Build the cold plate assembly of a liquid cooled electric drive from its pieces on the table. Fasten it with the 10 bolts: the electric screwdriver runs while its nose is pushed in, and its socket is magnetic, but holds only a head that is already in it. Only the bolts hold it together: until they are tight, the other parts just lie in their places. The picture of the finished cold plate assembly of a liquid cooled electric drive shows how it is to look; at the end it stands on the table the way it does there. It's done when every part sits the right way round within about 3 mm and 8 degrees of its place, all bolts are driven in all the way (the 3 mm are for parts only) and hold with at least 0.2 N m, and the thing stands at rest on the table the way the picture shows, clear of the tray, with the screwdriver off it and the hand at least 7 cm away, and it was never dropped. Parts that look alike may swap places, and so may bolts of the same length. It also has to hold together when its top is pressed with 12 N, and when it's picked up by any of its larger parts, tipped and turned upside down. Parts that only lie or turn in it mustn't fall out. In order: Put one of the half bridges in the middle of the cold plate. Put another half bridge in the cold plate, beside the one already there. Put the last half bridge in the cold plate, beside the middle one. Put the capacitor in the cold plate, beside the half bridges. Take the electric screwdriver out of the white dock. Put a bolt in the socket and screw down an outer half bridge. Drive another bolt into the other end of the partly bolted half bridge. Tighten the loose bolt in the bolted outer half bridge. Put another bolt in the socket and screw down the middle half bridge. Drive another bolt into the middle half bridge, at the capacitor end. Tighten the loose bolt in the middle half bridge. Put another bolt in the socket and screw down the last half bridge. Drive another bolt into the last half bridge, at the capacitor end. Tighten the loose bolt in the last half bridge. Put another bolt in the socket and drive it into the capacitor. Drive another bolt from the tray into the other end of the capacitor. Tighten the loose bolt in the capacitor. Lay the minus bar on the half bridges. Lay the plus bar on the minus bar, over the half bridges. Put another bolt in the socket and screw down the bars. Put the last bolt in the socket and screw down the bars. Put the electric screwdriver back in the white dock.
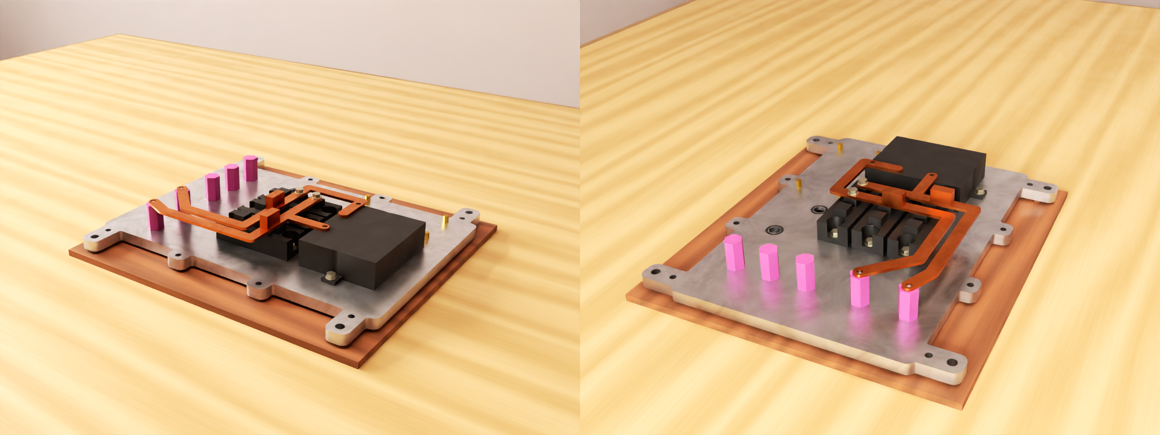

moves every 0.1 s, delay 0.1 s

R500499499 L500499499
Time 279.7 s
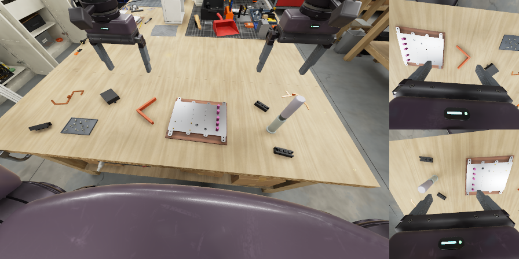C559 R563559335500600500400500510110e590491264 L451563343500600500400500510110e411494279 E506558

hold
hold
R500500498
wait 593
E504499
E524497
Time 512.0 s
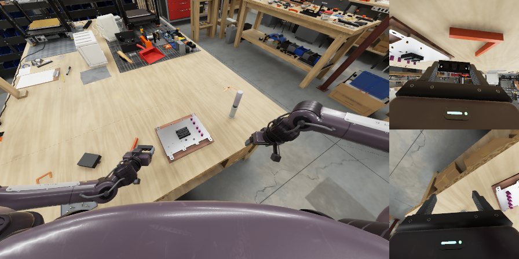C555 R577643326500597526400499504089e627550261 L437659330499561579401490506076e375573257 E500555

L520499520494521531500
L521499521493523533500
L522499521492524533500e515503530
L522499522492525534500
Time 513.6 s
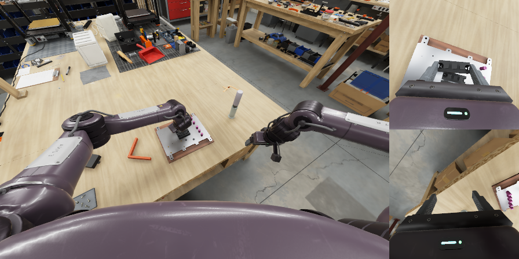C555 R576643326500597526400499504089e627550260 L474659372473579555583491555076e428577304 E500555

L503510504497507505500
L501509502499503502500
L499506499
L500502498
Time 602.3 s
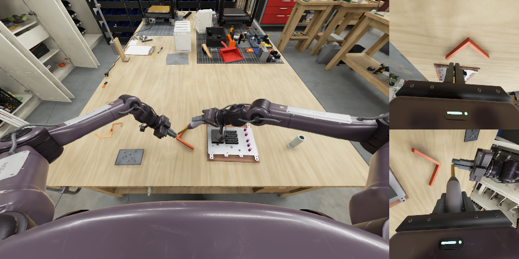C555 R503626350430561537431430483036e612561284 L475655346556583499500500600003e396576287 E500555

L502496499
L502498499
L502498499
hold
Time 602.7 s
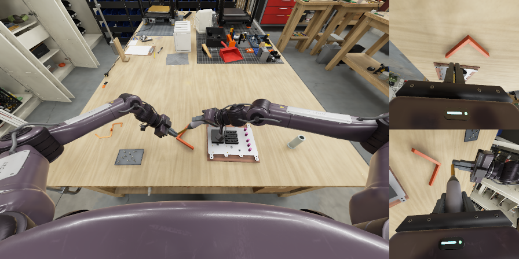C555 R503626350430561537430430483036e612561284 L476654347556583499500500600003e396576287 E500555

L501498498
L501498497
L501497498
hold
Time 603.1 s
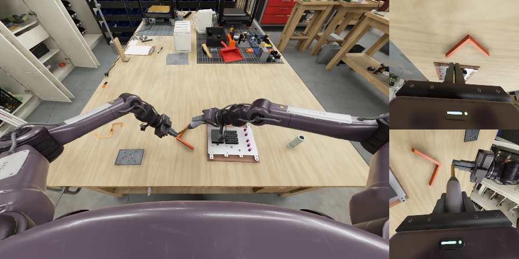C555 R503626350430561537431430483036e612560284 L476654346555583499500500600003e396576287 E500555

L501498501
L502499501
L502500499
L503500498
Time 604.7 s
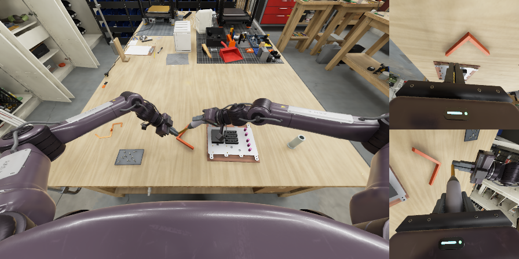C555 R503625350430561537430430483036e612560284 L477653347555584499500501600003e397576288 E500555

L502497499
L501498499
L499500499
L498500499
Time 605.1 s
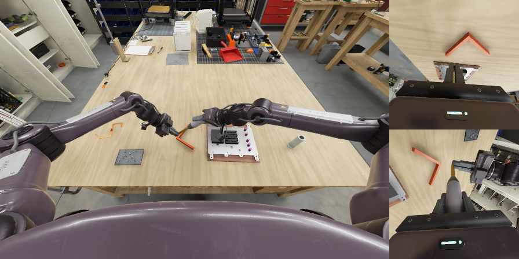C555 R503625350430561537430430483036e612560284 L477653347555583499501500600003e397576288 E500555

L499500499
hold
hold
hold
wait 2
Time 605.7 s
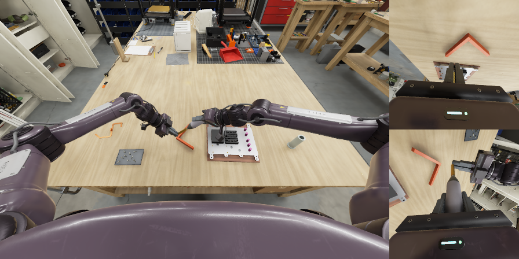C555 R503626350430561537430430483036e612561284 L477653347555583499501500600003e397576288 E500555

hold
hold
R500499498
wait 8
L500499499500499500514
L500499499500499500512
hold
hold
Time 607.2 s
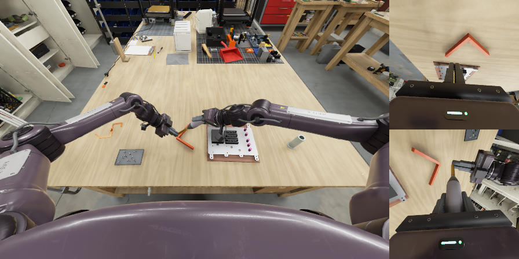C555 R503626350430561537430430483036e612561284 L477653347555583500500501600003e397576288 E500555

hold
hold
hold
L500500498
hold
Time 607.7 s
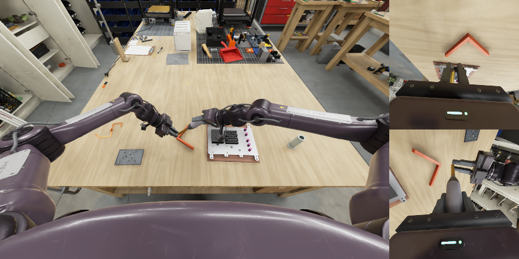C555 R503626350430561537430430483036e612561284 L477653347556583500500501600015e396576288 E500555

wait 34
L500498499
R501498499 L499497498500500500494
R504496499 L494493498501501500500
R508495499500500499500 L489489498501501501500
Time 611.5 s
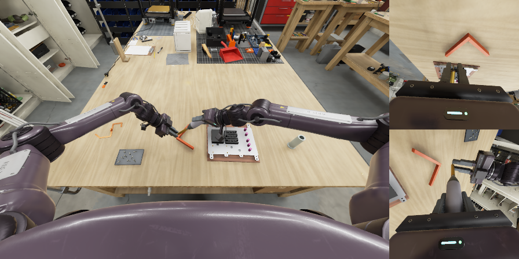C555 R503626350430561537430430483036e613560284 L476653347555583500500501600015e395575287 E500555

R518495499500501495500 L480491495502504503504
R531495500500503490500 L471495492504507505500
R542496500499504485500e508482492 L462503490506510508500e488487492
R549498499499504482500 L457510487508514511500
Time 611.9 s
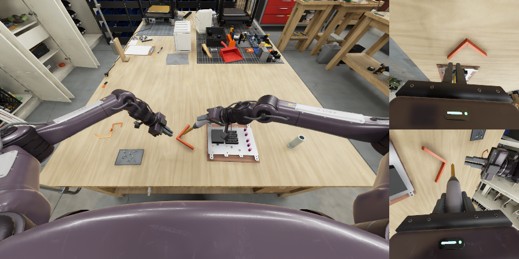C555 R513624350438569538423439485036e616555280 L465650345550586500508496600009e390571284 E500555

R554499500499504481500 L453514486508517512500
R556499500498504480500e504485494 L452516486507518513500
R558498501498505479500 L452515487507518513500
R560497502498505478500 L452513488506517512500
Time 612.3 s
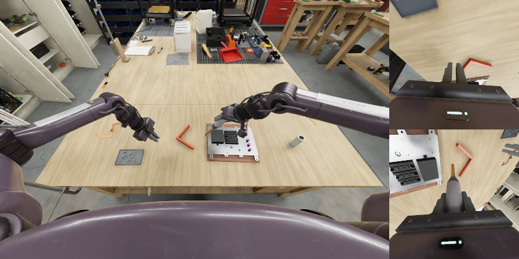C555 R537625350464584540407464491036e619549276 L444657339533594499535488593009e384567278 E500555

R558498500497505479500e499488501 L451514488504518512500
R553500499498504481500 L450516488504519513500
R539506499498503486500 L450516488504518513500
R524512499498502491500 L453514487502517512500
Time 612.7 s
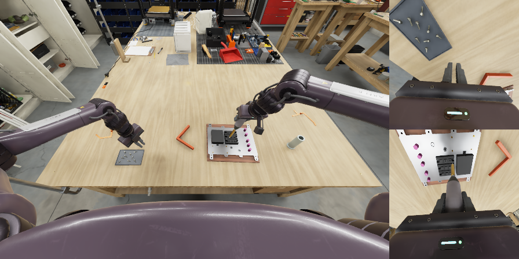C555 R561626351493592538400493498036e620546275 L422665335515599500562491578009e381565274 E500555

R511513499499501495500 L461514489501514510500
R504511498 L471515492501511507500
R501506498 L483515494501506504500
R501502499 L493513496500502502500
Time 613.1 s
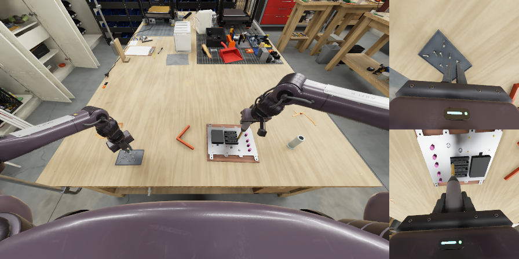C555 R566632351499593537400499500036e619548276 L406672331502600500577499564009e380566271 E500555

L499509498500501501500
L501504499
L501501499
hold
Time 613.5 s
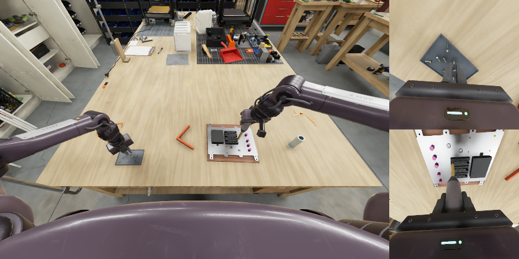C555 R566632351499593537400499500036e619548276 L406675330500600499577500563009e380567272 E500555

hold
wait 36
R500500499 L499500499
R501502499 L498501500
R502505499 L497504502500499500500
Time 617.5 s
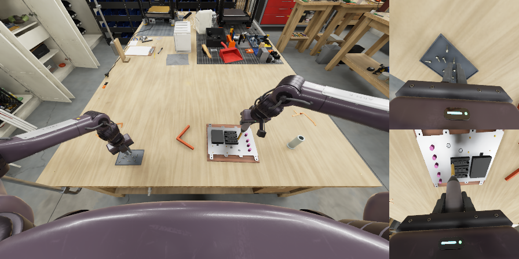C555 R566633351499593537400499500036e619548277 L405676330500600500577500563009e380567272 E500555

R502508499e497500504 L496507504
R501509498 L497508504501499500500e505503508
R499505498e498502503 L497506503
R500502498 L498505501500499500500
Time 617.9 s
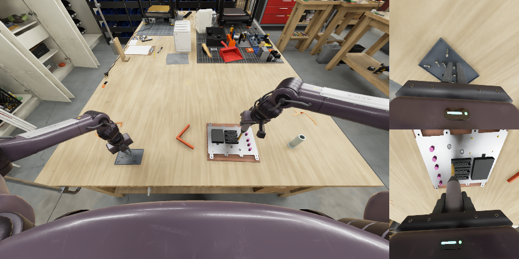C555 R566636351499593537400499500036e619547277 L404678332500600500576500565009e382568274 E500555

R501502497 L499507498
R500499499 L500503500
R500500499 L500503499500500500491
R500500500
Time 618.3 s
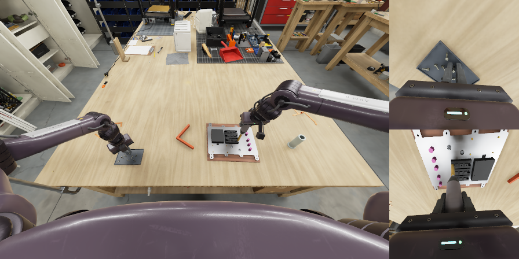C555 R566636351499593537400499500036e619548277 L403679333500600500576500565009e382568275 E500555

R500499500
hold
R498498499
R498498498
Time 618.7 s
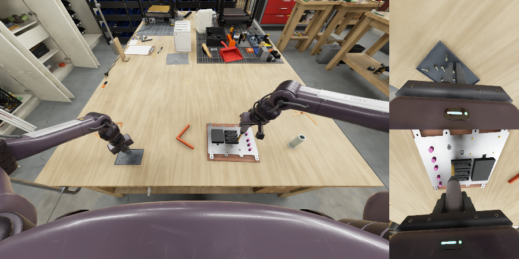C555 R566637351499593536400499500036e618548278 L403680333500600499576500565003e382568275 E500555

R499499497501500500500
R501499497
R502499497
R503498499
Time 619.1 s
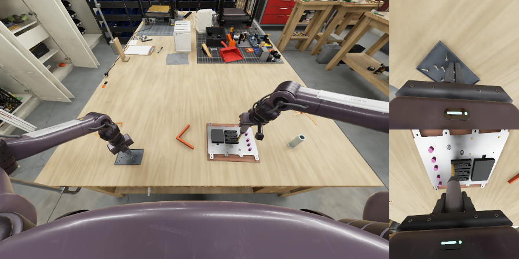C555 R566637351499593537400499500036e619548277 L403680333501600499576500565003e382568275 E500555

R503498500
R502498501
R500498501500500499500
R499499501
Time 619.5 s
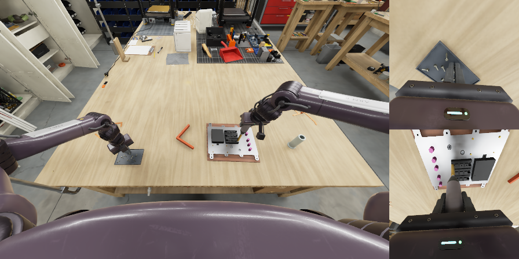C555 R567636351499593537400499500036e619548277 L403680333500600499576500565003e382568275 E500555

R498499500
R499500498
R500501497
R501503496
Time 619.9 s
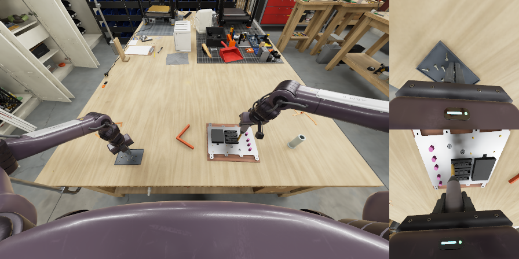C555 R566636352500593537400500500036e619548278 L403680333500600499576500565003e382568275 E500555

R501504497
R501505498
R500506498
R500506498
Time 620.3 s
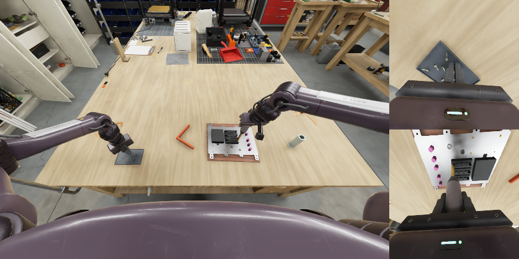C555 R567637352500593538400500500036e619548278 L403680333501600500576500565003e382568275 E500555

hold
hold
hold
hold
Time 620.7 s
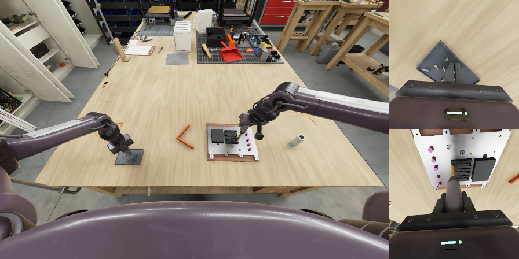C555 R566637352500593538400500500036e619548278 L403680333501600500576500565003e383568275 E500555

hold
R502504497
R502503497
R501501497
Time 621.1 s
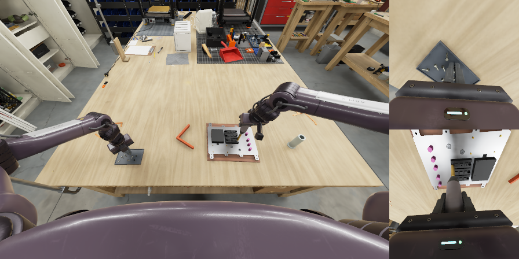C555 R566637352499593538400499500036e619548278 L403680333501600499576500565003e383568275 E500555

R501498497
R501497497
R500496498
R500495499
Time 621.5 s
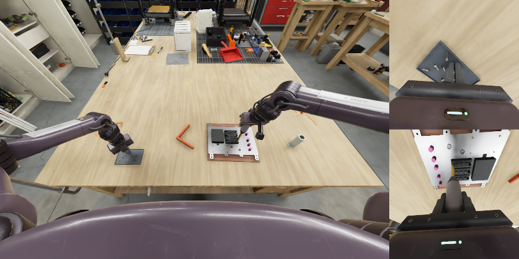C555 R567636351499593537400499500036e619548277 L403680333500600499576500565003e382568275 E500555

R499494499
R500496498
hold
hold
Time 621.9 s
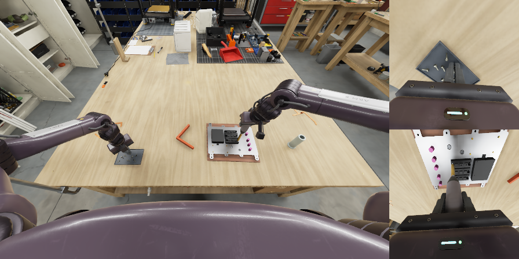C555 R566635351499593537400499500036e619548277 L403680333500600499576500565003e382568275 E500555

hold
R500498499
hold
hold
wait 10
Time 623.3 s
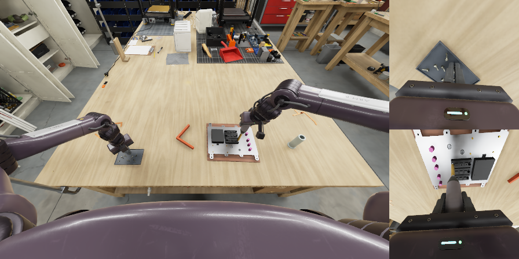C555 R566635351499593537400499500036e619548277 L403680333500600499576500565003e382568275 E500555

hold
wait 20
R500499499
hold
R500499499
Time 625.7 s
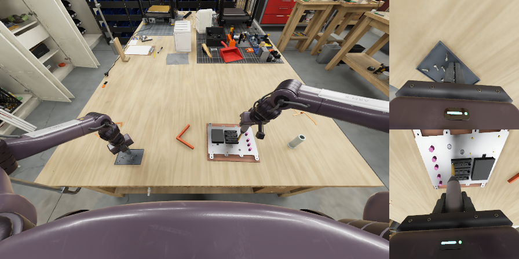C555 R566636351499593537400499500036e619548277 L403680333500600499576500565003e382568275 E500555

R500500499
R500500498
R500500498
R500500498
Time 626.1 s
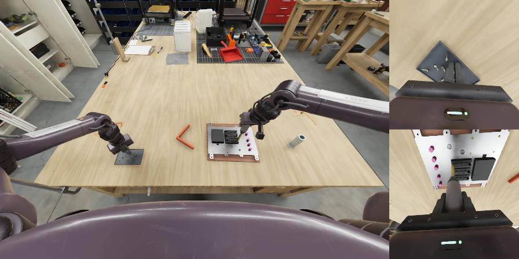C555 R566636351500593537400499500036e619548277 L403680333500600499576500565003e382568275 E500555

R499500499
R498499499
R498499498
R499498497
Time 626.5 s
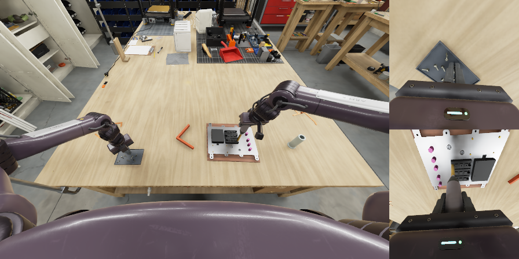C555 R566637351500593537400500500036e618548278 L403680333500600499576500565003e382568275 E500555

R501498496
R502498497
R503499498
R503499500
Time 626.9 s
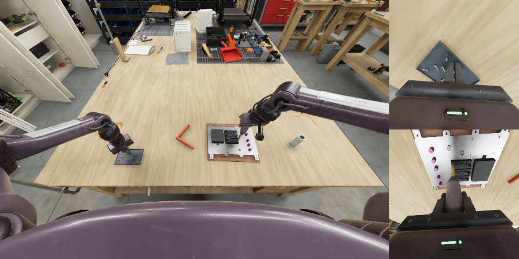C555 R566637350499593537400499500036e619548277 L403680333500600499576500565003e382568275 E500555

R502499501
R501498502
R499498502
R498498501
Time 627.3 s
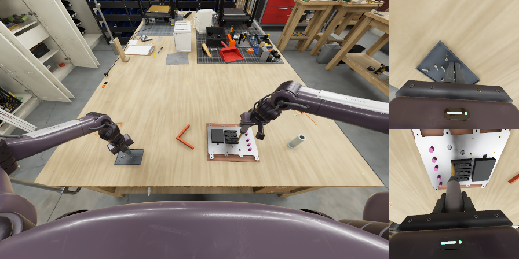C555 R567637351499593536400499500036e619548277 L403680333500600499576500565003e382568275 E500555

R498498498
R498498497
R500499497
R501501497
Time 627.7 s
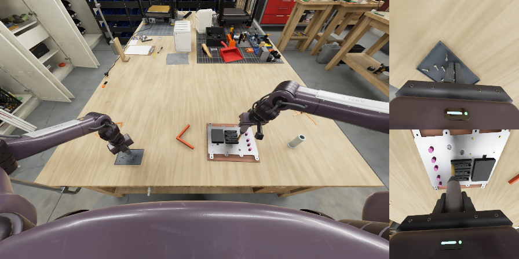C555 R566637351500593537400500500036e618548278 L403680333500600499576500565003e382568275 E500555

R502502498
R501502499
R500502499
R500502499
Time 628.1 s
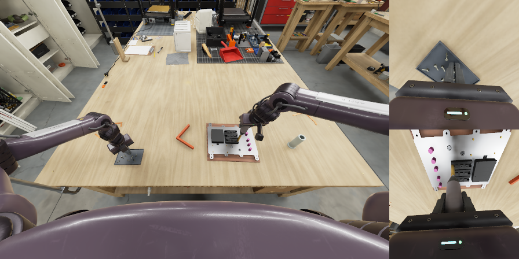C555 R566639351499593537400499500036e619549277 L403680333500600499576500565003e382568275 E500555

hold
hold
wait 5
L501499499
R501501499 L501497499
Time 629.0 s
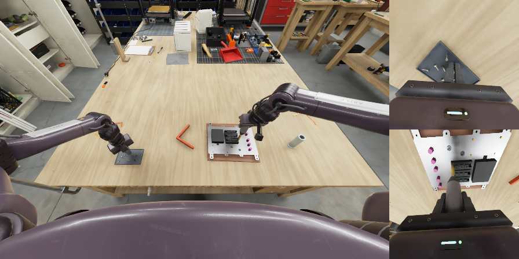C555 R566639351499593537400499500036e619549278 L403680333500600499576500565003e382568275 E500555

L501491499
R501502499 L502484500
L510480501500497498500
R501502499 L519478503500493496500
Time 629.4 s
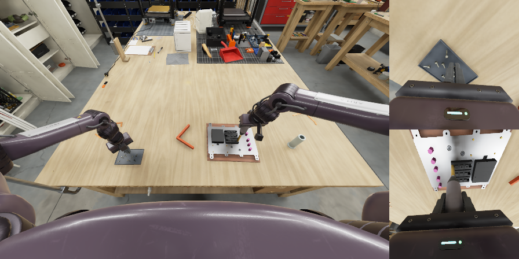C555 R567639351499593537400499500036e619549278 L405674333502600500575499567003e381566274 E500555

L534481507499488492500
R501503499 L547485509498483488500
L552488510497480486500
R501503499 L554489511496480486500
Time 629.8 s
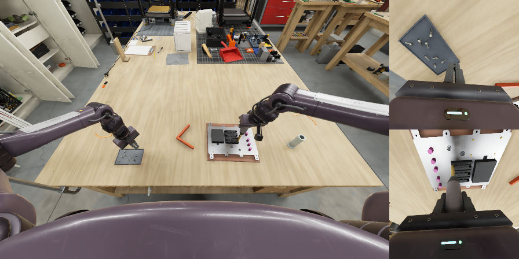C555 R566639351499593537400499500036e619549278 L424667337518598499555490583003e383567276 E500555

L554490512495481486500
R501503499 L554491512494481486500
L555491511493480486500e514510513
L556490509492480486500
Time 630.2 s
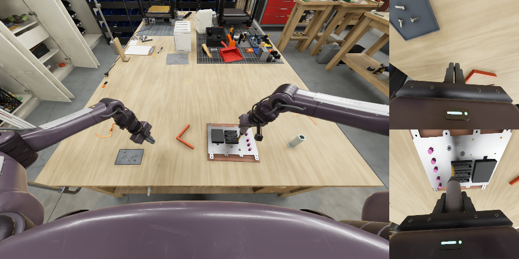C555 R566640351499593537400499500036e619550278 L448663342539592499525491596003e389572282 E500555

L552488509492483487500
L546488508493486488500
L535489505495490492500
R500502499 L523491502497494495500
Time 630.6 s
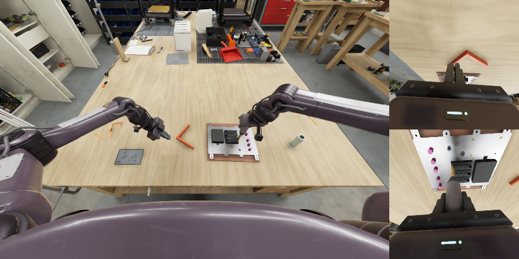C555 R566640351499593537400499500036e618550278 L468658346554584500502499600003e394577285 E500555

L513494501
L506497500
L501499500500500500500
hold
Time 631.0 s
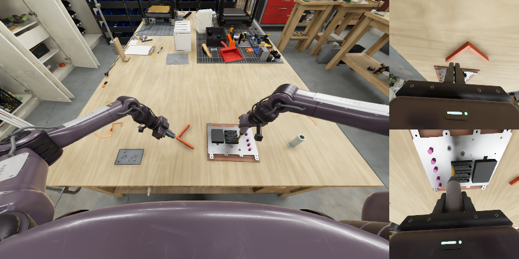C555 R566640351499593537400499500036e618550278 L472657346556583500500500600003e395578286 E500555

hold
L500499499
hold
hold
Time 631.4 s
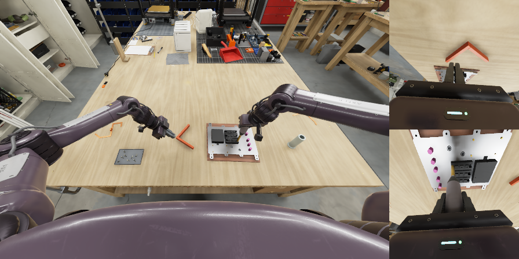C555 R566640351499593537400499500036e618550278 L472657346556583500500500600003e395577286 E500555

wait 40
R501499499
R501493499
R500486499
R499475499e499490501
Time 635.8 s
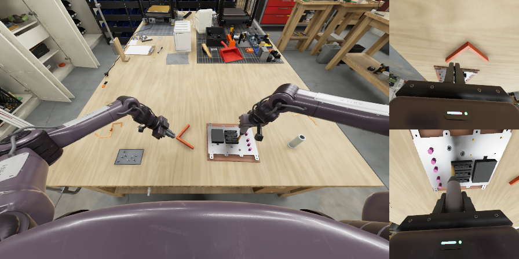C555 R566638351499593537400499500036e619549277 L472657346556583500500500600003e395577286 E500555

R496470498501499501500
R487472499501498505500
R475477499501497508500
R461484499502494513500
